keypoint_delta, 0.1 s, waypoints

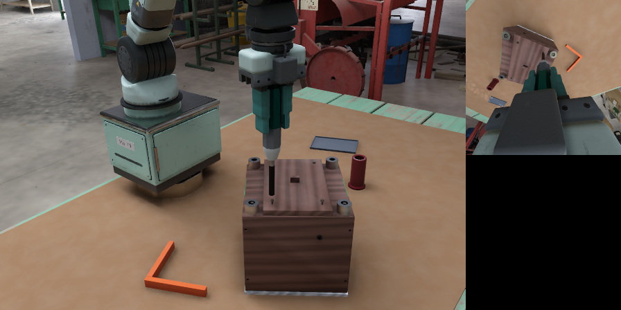R 53 274 664, 0 100 0, -88 0 -47, 29. Camera 634, -2 45 89, 100 4 0

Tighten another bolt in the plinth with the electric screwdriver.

R501505501474500485526500512
